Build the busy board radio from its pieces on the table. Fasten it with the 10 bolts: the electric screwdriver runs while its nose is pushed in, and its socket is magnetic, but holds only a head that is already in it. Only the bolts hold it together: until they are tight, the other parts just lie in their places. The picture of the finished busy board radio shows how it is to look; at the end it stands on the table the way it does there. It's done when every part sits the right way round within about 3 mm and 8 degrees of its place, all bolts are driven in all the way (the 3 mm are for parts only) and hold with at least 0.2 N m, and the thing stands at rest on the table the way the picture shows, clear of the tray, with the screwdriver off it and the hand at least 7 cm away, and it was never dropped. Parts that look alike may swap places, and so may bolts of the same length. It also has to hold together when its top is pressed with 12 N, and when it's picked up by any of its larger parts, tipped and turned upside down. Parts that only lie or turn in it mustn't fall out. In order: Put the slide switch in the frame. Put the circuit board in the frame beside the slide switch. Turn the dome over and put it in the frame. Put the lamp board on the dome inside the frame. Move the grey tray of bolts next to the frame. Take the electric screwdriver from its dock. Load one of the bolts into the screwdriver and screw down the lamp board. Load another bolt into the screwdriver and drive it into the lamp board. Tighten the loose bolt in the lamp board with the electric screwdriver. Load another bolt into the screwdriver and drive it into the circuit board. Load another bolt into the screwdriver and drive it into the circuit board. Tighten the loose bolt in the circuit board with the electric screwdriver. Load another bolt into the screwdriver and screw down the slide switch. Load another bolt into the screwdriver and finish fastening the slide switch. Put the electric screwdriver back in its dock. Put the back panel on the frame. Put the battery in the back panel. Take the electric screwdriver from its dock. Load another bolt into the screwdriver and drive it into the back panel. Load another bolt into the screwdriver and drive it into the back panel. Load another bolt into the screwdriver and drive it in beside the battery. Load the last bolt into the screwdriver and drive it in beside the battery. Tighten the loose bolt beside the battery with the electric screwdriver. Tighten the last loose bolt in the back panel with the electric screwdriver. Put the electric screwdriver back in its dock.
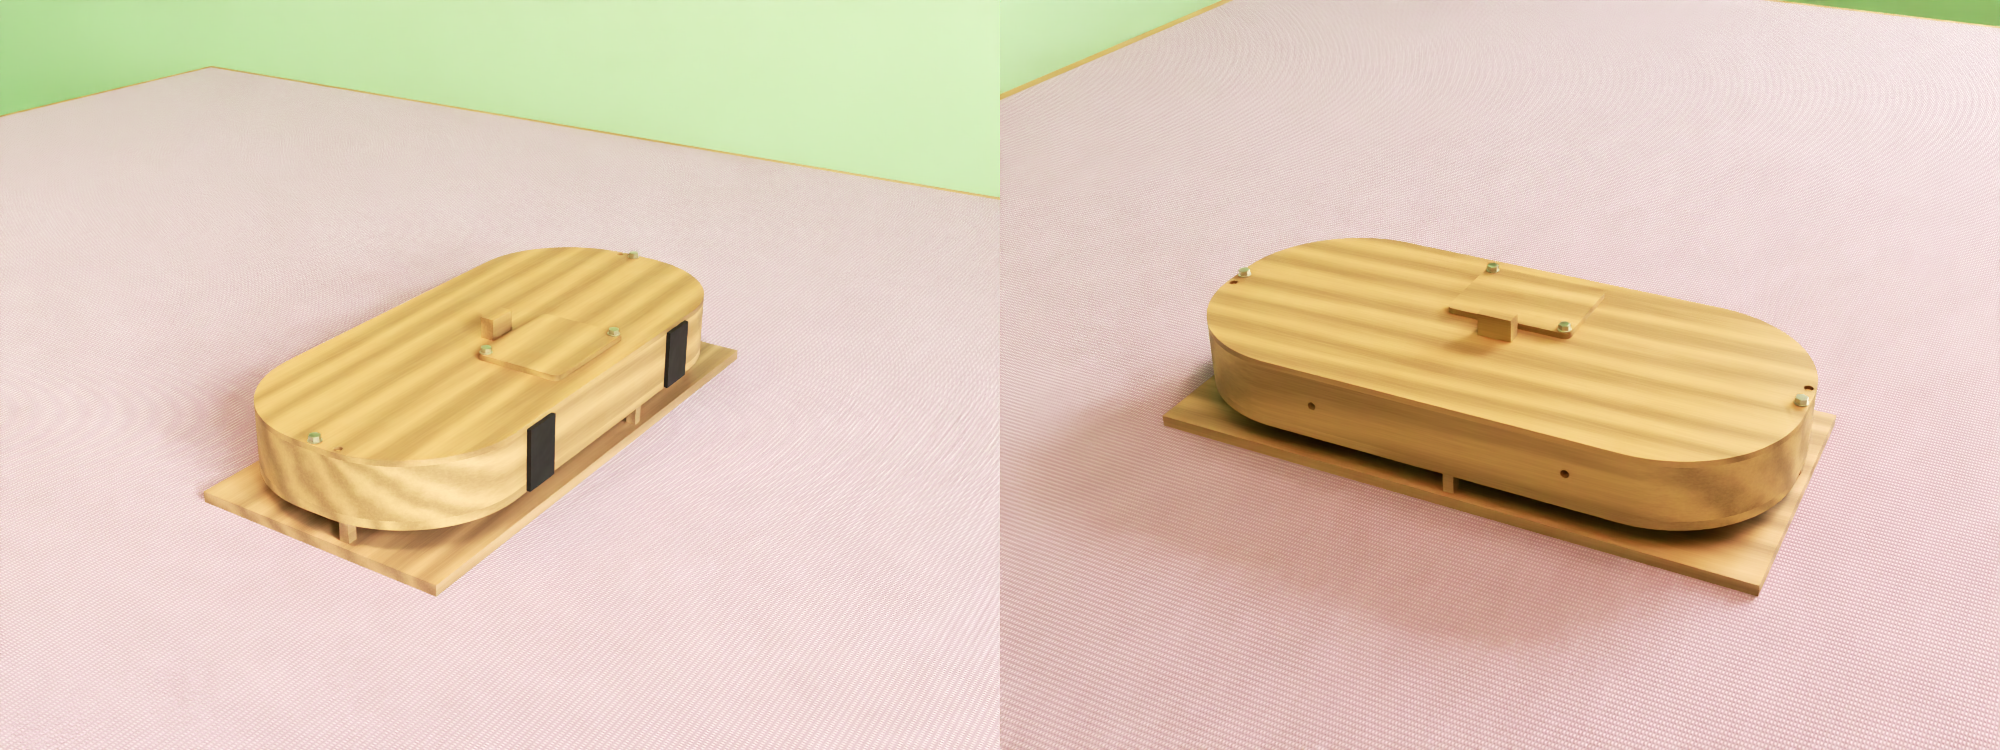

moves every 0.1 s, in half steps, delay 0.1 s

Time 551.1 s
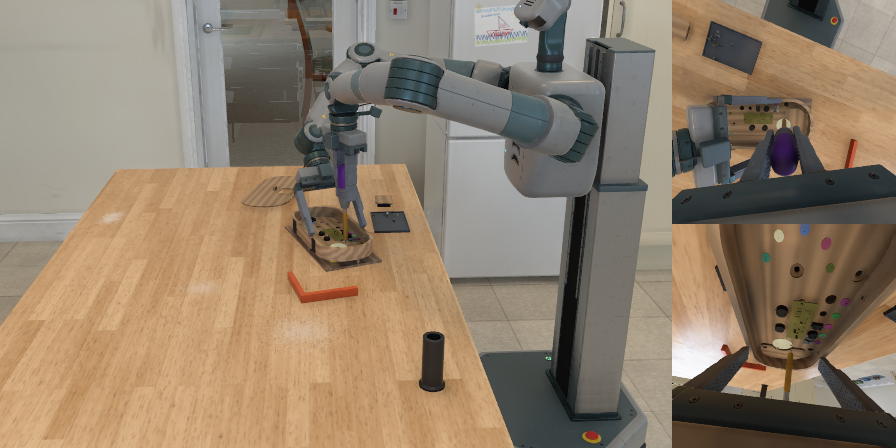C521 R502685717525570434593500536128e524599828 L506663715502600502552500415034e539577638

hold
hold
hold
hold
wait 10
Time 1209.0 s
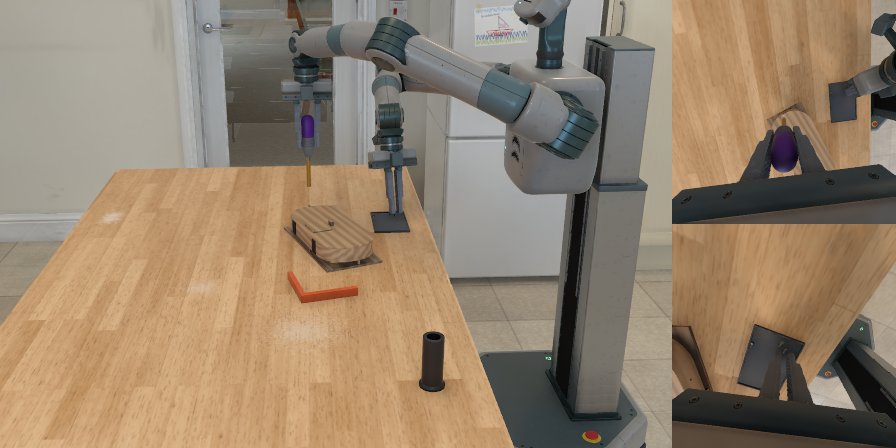C521 R543696777506597476597500526010e550617876 L483644766500600499600500503034e534567698

R504504498
R503504499
R503504499
R501504498
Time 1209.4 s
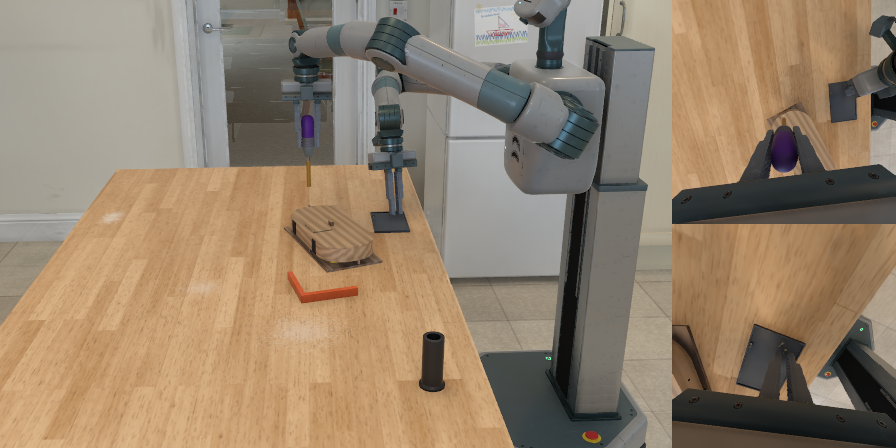C521 R543697777507597476596500526010e550618876 L483644766500600499600500503034e534567698

R501506498
R502506497
R504506498
R504504498
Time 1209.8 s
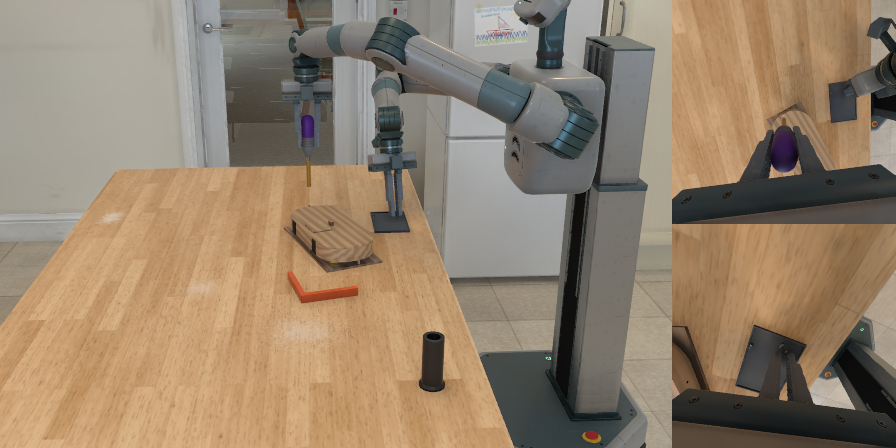C521 R543698777507597476596500526010e550618876 L483644766500600499600500503034e534567698

R503498499
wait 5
R503498499500500500497
hold
R504498498500498500497
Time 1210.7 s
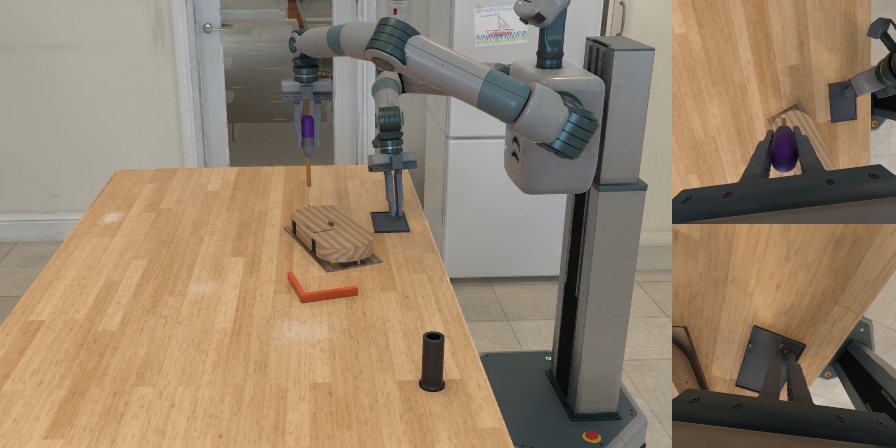C521 R543698777506597476596500526004e550619876 L483644766500600499600500503034e534567698

hold
hold
R501498498
hold
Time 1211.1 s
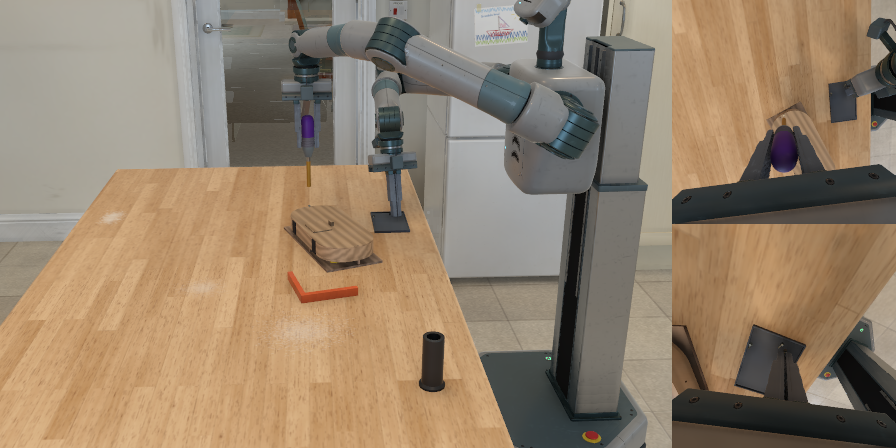C521 R543698777507597476596500527002e550619876 L483644766500600499600500503034e534567698

R501498498500500500507
hold
hold
R503498499
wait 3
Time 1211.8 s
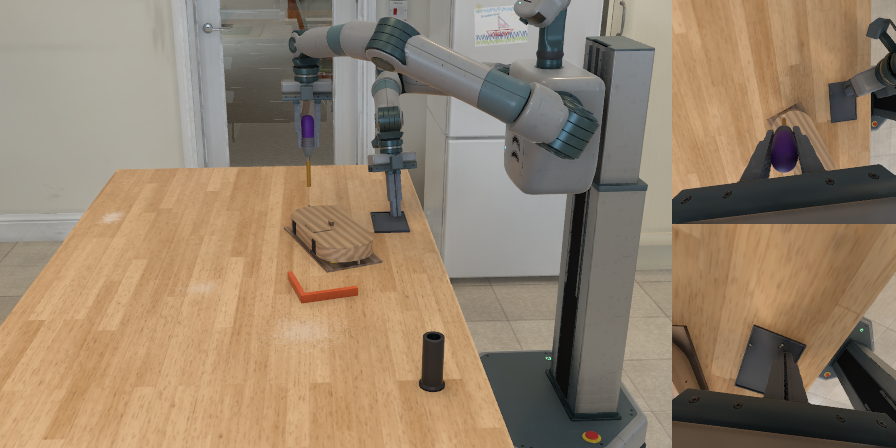C521 R543698777507597476596500527002e550619876 L483644766500600499600500503034e534567698

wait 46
R501498498502500501504 L504496498500500500504
R501494498
R502486497
R502474497499496502500
R501462498496490502500
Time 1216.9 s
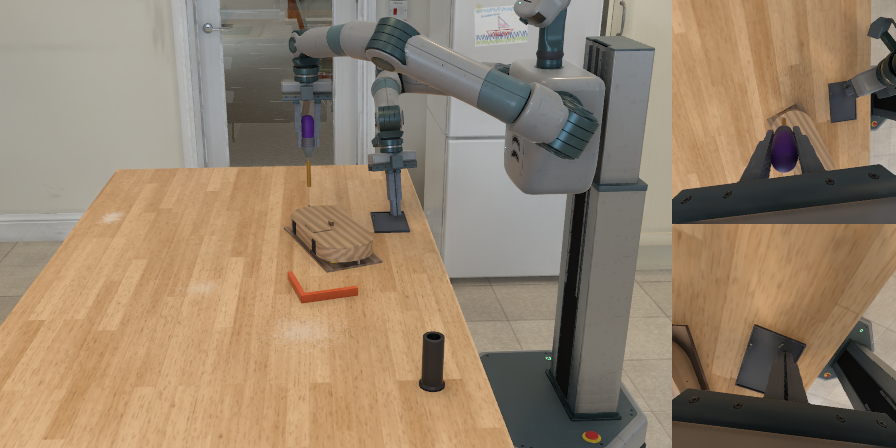C521 R543697777507597477596500527002e550618875 L483644766500600499600500503034e534567698

R498454496493474508500
R496454495490454510500
R495460493486430517500 L509494496502504501500
R493470492480410523500e519490520 L521492491505508503500
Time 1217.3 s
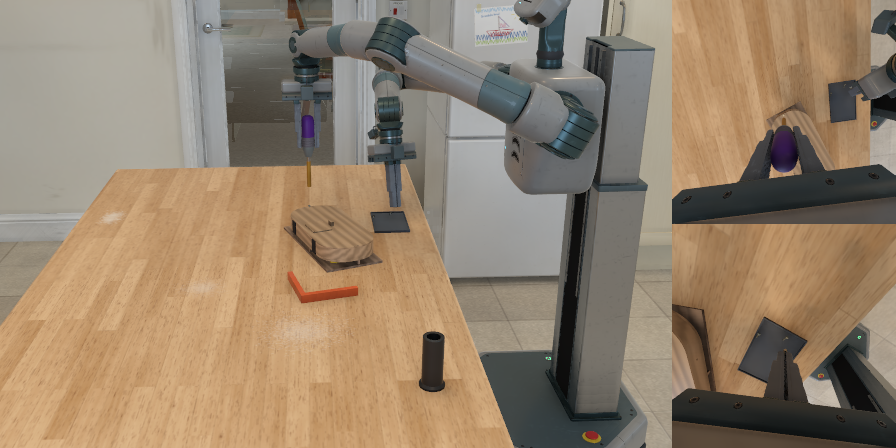C521 R543690777507596474590505543002e551615877 L483644766500600499600500503034e534567698

R491476492476394530500 L541490484510518506500
R491480492473386535500 L563486478517528507500e507466412
R490480490471384539500 L586480471520540509500
R490482490472384541500 L603478464524546511500
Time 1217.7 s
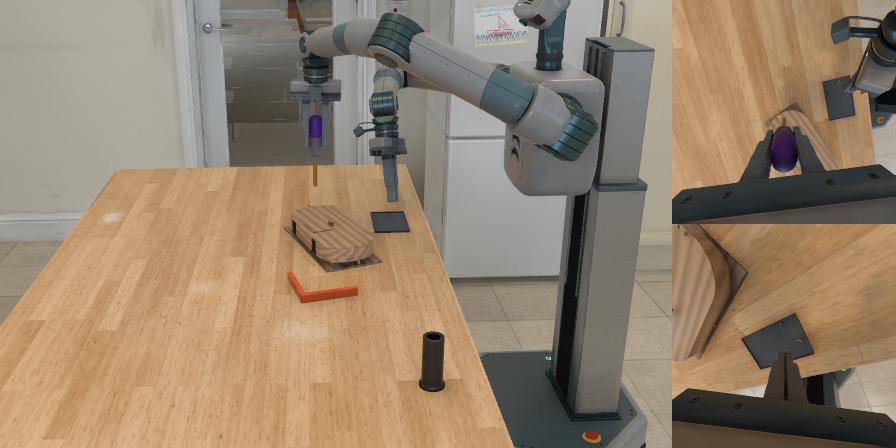C521 R541686776509593465549526583002e554614880 L489643764497600505600504492034e535563690

R488484489470384545500 L617478461525550512500
R490484490469384547500 L621478458526552515500
R489484491470386549500 L622478459527554518500e533488362
R491484492468388553500 L622478459526554519500
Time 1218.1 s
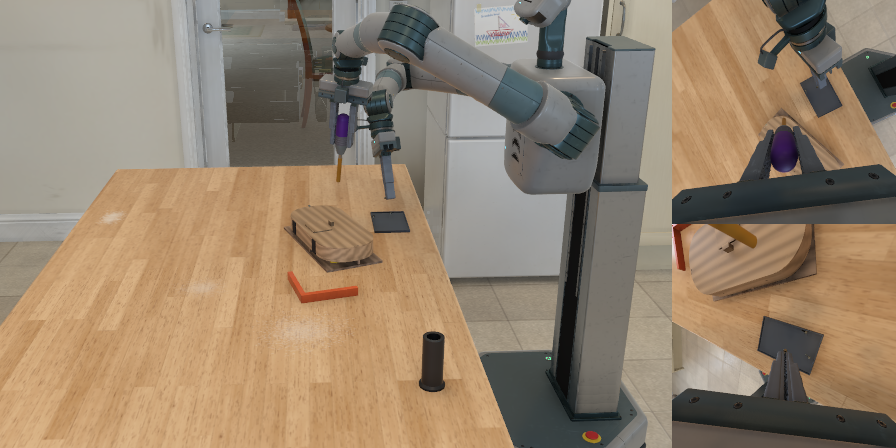C521 R539684774511589457481545587002e558617883 L507640758492598520593515466034e539557668

R491484492467390555500e516516512 L622478459525554521500
R491484492466390556500 L620478460524552523500
R489484491465392561500 L612484465521548524500e541508397
R490482490464394563500 L600492470519542523500
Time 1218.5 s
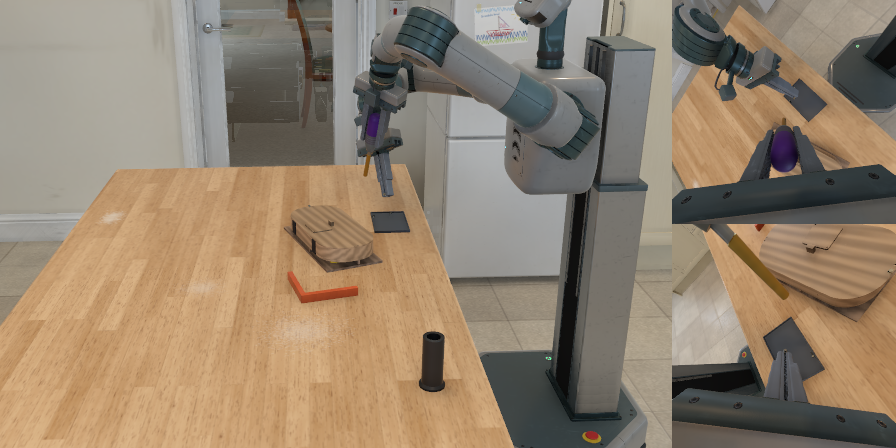C521 R537681773514584448423542547002e561619885 L526637751488592537576533444034e546556646

R493484492467402562500 L579504483515534518500
R492486493469410558500 L555516497511524513500
R493490496475428548500 L531530511507514508500
R495492497479446536500 L511540520
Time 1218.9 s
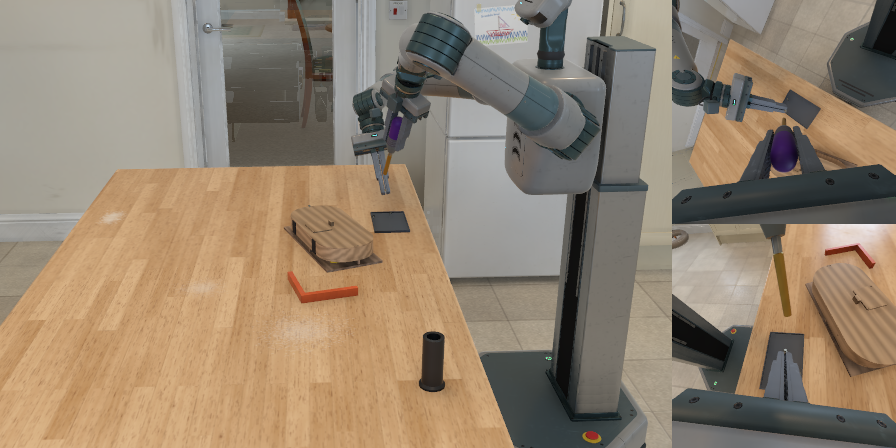C521 R535679772516580442401515492002e563623887 L538638749486587547561545434034e550557635

R498492499487466523500 L502544524
L498540524e472516533
L498532520
L499524513
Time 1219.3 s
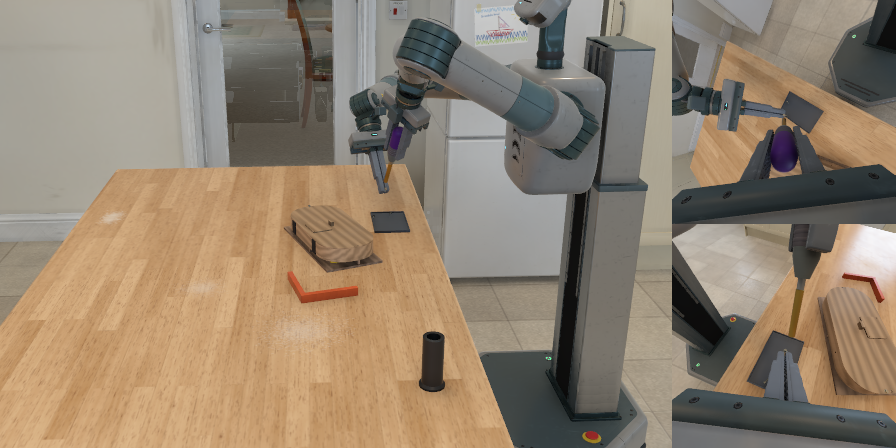C521 R534678772518577439404501472002e564626887 L538646753486587548559546434034e546560639

L501514507
hold
hold
hold
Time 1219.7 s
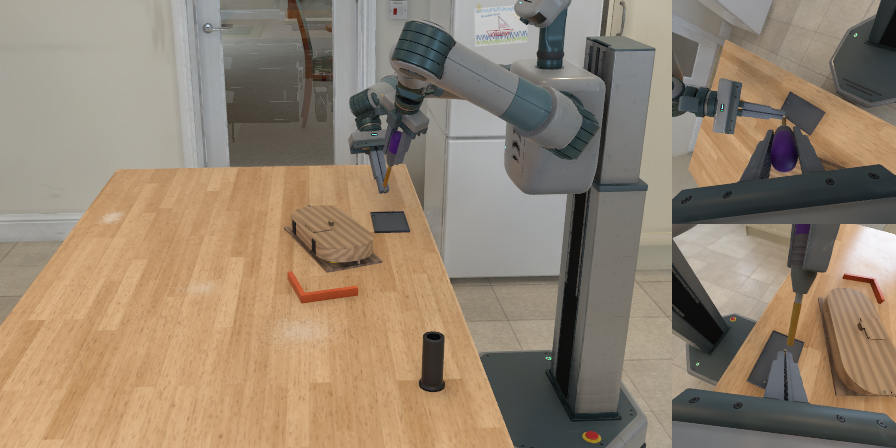C521 R534678772518577439404500472002e564626887 L538648755486587548559546434034e544561642

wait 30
L504498498500500500490
L506502501
L509504505
L509508508
L508510509
L507510508
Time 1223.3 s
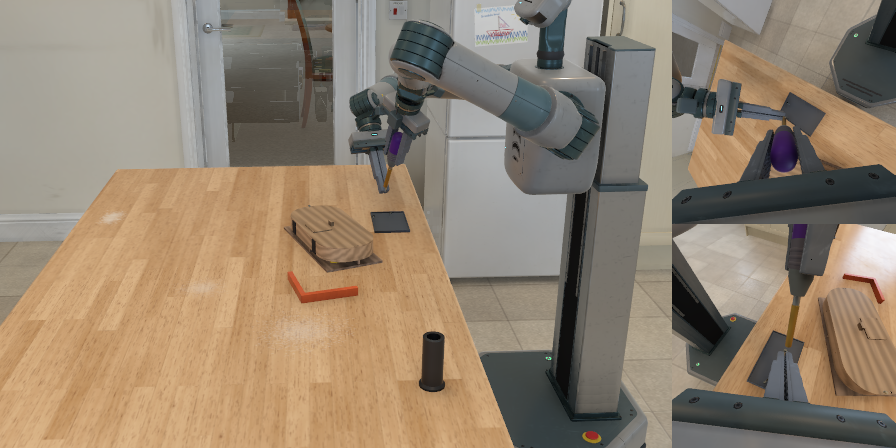C521 R534678772518577439404501472002e564626887 L539649755486587548559546434034e543562644

L504508505
L501508503
L502506501
L501508503
